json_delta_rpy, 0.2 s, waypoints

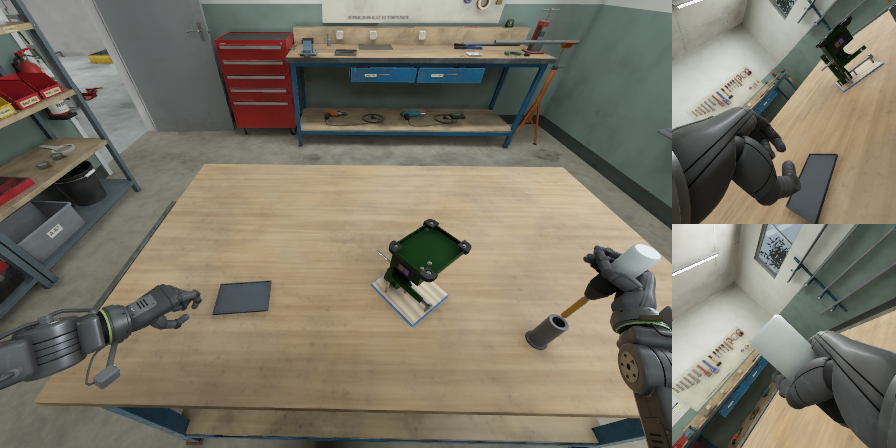R 456 -490 288, 94 34 4, 34 -94 5, 0, tips 15 43 99, 18 45 105, 4 34 100, -11 39 102, -24 55 92. L 402 299 162, 32 -28 -90, -69 58 -43, 6, tips 15 -26 91, 15 -52 91, 6 -36 62, -9 -33 55, -18 -33 50. Base. Camera 134 0 671, 72 0 -69, 0 -100 0

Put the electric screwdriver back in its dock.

{"right": {"position": {"x": -3.9, "y": 3.0, "z": -25.8}, "rotation": {"roll": -0.5, "pitch": 0.6, "yaw": 0.0}, "thumb": {"thumb_x": 7.7, "thumb_y": 26.9, "thumb_z": -19.9}, "index": {"index_x": -2.3, "index_y": -28.9, "index_z": -18.3}, "middle": {"middle_x": 0.0, "middle_y": -0.1, "middle_z": -1.0}, "ring": {"ring_x": 0.2, "ring_y": -1.6, "ring_z": -0.7}, "little": {"little_x": 0.3, "little_y": -0.5, "little_z": 0.0}}, "left": {"position": {"x": -0.3, "y": 0.1, "z": 0.2}, "thumb": {"thumb_x": 0.1, "thumb_y": -0.1, "thumb_z": 0.0}, "index": {"index_x": -0.2, "index_y": -0.7, "index_z": -0.1}, "middle": {"middle_x": 0.0, "middle_y": -0.2, "middle_z": -0.3}, "ring": {"ring_x": -0.1, "ring_y": 0.0, "ring_z": -0.4}, "little": {"little_x": 0.4, "little_y": 0.1, "little_z": -0.7}}}
